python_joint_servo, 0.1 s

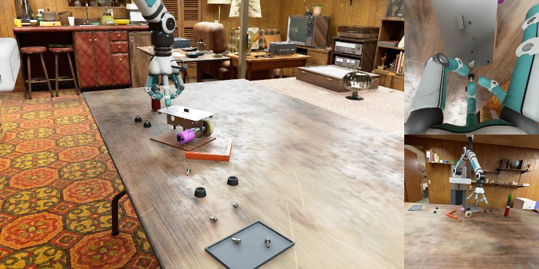R joints -29 51 86 0 43 -121, 591 291 129, 0 0 -100, -86 51 0, 26, tips 0 -21 132, 113 -36 129, 12 17 133, -13 17 133, -109 -35 133. Torso joints 755. Base. Camera 230 -858 437, 38 86 -35, 92 -40 0
arm.servo_j([-0.499, 0.897, 1.498, 0.001, 0.745, -2.108])
arm.gripper.move(0.026)
arm.move_thumb(0.000, -0.021, 0.132)
arm.move_index(0.113, -0.036, 0.129)
arm.move_middle(0.012, 0.017, 0.133)
arm.move_ring(-0.013, 0.017, 0.133)
arm.move_little(-0.109, -0.035, 0.133)
torso.move(0.755)
base.move(0.000, 0.000, 0.000)

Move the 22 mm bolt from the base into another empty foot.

arm.servo_j([-0.495, 0.898, 1.500, 0.001, 0.741, -2.112])
arm.move_index(0.112, -0.037, 0.129)
arm.move_middle(0.013, 0.017, 0.133)
arm.move_little(-0.112, -0.036, 0.129)
